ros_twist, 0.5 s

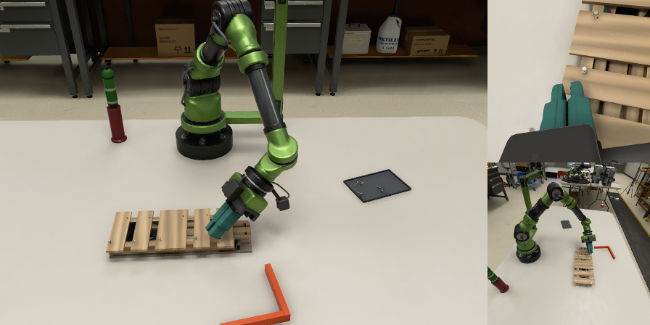R 456 45 70, 27 -65 -71, -92 -38 0, 6. Camera 1177 86 723, -83 2 -56, 3 100 0

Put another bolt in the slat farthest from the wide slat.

twist: {linear: {x: -0.008, y: 0.008, z: -0.016}, angular: {x: 0.00, y: 0.00, z: 0.00}}
gripper: {position: 0.004}
